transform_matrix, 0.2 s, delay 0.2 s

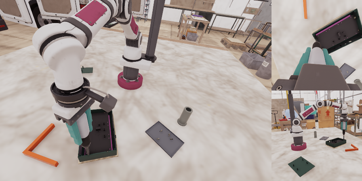R 529 -2 931, 0 -1 -100, -99 14 0, 34. Camera 697 155 1258, -78 -12 -62, -23 97 10
matrix: -0.140 -0.990 -0.001 0.529 -0.990 0.140 -0.011 -0.002 0.011 0.000 -1.000 0.931; gripper: 0.034

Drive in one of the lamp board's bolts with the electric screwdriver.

matrix: -0.140 -0.990 -0.002 0.528 -0.990 0.140 -0.006 -0.002 0.007 0.001 -1.000 0.926; gripper: 0.000
